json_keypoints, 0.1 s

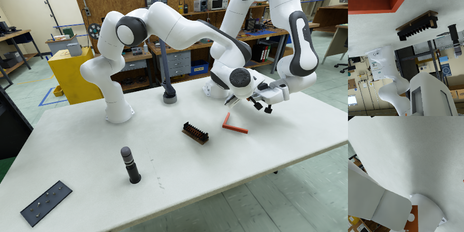R 409 285 944, -50 59 -63, -10 -76 -64, 0. L 434 308 928, -24 -92 -31, 91 -32 25, 14. Camera 993 -254 1360, -78 21 -59, 31 95 -7
{"right": {"points": [469.1, 213.6, 1019.8, 409.6, 292.3, 950.7, 407.7, 277.0, 937.9]}, "left": {"points": [462.7, 418.6, 964.7, 449.4, 302.6, 932.2, 418.6, 313.5, 923.7]}}

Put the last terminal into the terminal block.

{"left": {"points": [464.4, 426.7, 966.7, 450.8, 310.9, 934.1, 420.5, 321.5, 925.7]}}
